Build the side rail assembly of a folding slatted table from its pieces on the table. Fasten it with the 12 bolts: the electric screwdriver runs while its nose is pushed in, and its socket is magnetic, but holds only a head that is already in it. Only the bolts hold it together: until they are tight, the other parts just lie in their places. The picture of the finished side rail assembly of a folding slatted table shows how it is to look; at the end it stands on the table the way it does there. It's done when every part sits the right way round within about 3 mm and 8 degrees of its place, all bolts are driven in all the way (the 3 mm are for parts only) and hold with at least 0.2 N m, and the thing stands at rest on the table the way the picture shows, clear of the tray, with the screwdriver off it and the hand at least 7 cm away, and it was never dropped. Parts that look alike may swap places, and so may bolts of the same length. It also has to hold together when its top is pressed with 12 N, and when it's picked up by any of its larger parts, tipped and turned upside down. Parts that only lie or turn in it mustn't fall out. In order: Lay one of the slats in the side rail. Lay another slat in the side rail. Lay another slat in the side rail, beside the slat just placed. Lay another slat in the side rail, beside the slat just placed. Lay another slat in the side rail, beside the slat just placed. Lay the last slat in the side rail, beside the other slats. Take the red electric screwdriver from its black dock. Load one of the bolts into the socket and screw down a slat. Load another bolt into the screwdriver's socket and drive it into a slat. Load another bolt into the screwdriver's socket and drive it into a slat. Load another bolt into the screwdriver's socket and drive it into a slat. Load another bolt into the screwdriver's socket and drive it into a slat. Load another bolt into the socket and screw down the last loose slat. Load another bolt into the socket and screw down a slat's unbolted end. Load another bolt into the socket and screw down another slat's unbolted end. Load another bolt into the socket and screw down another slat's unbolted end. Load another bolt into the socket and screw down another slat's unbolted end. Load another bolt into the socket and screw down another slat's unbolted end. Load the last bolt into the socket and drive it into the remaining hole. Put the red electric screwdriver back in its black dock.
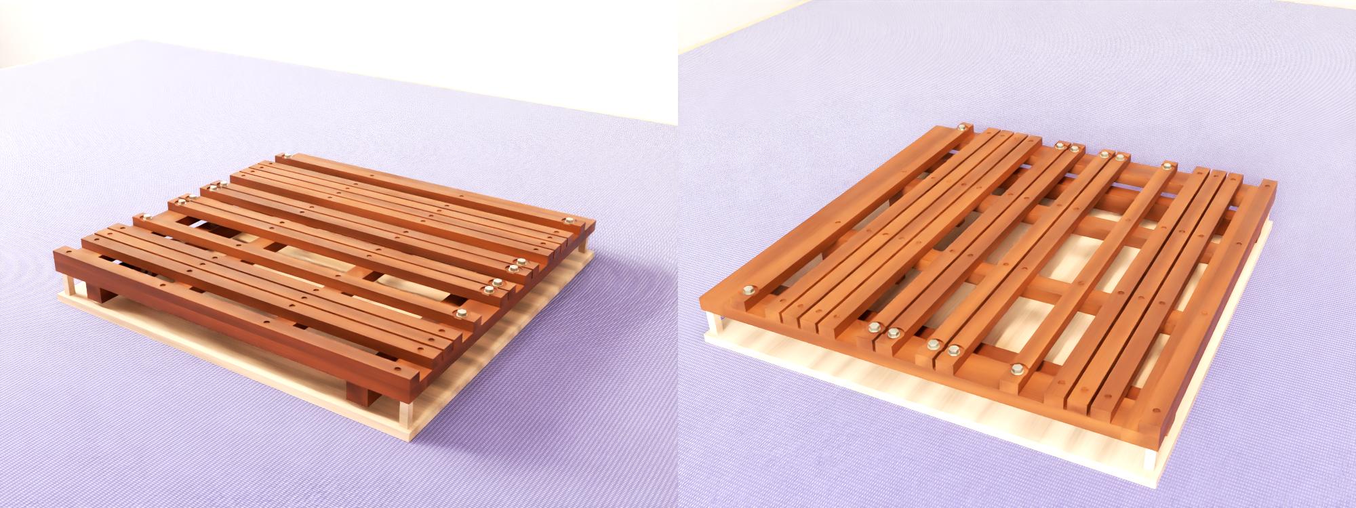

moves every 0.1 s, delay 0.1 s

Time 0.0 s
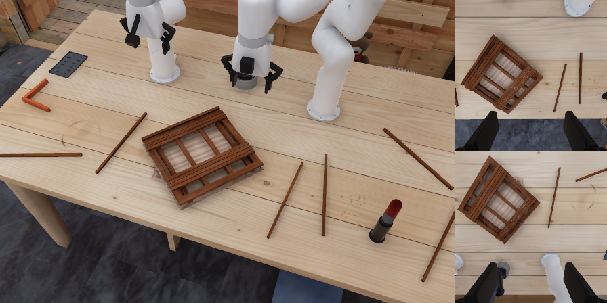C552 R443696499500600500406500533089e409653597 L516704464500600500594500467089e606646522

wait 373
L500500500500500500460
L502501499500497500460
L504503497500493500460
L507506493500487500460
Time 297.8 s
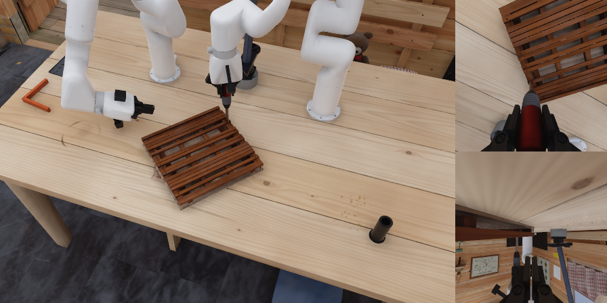C552 R431765503592536515484500599002e412656542 L499738497502600499402502483032e588649547

L500493500501498500500
L500492500
L500493499
L500495499
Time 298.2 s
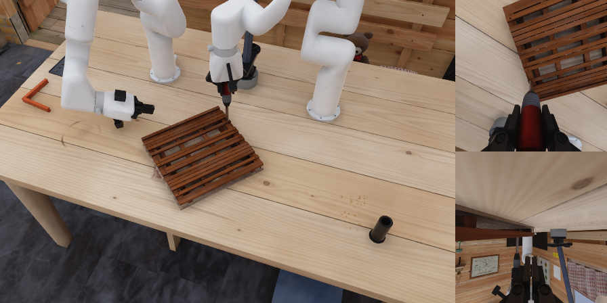C552 R431765503592536515484500599002e412656542 L499736497501600500402501479032e589650548

hold
hold
hold
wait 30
L499496501
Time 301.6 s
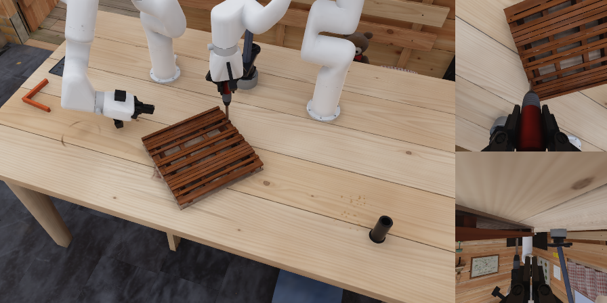C552 R431765503592536515484500599002e412656542 L499735497501600500402501479032e589650548

L498490501
L492487501500502500500
L484489502500503500500
L472491503500505500500
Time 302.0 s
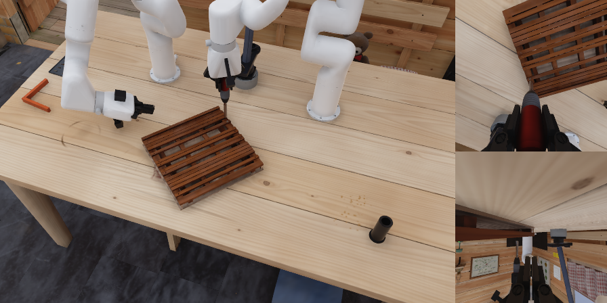C552 R431765503592536515484500599002e412656542 L497732497501600500402501481032e589650547

L460490505500508500500
L452489506500509500500
L450488507500510500500
L448486506500510501500
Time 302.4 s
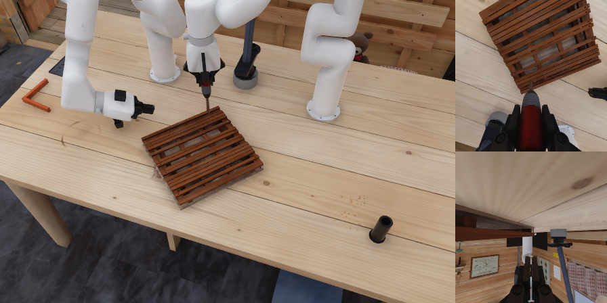C552 R431765503592536515484500599002e412656542 L479728499502600500400502492032e581646530

R499500500500500499500 L447485504500509502500
L448488506500509501500
R500500500 L449490508500510500500
L451491508500510501500
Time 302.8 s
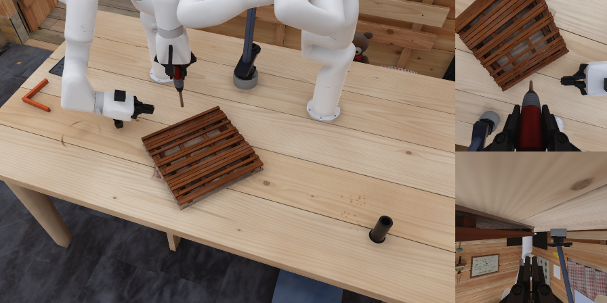C552 R430765503592536515484500599002e412657542 L457722501501600500400501506032e566653496

L452491508500510501500
L457492508500509501500
L468494507499507500500
L479495505
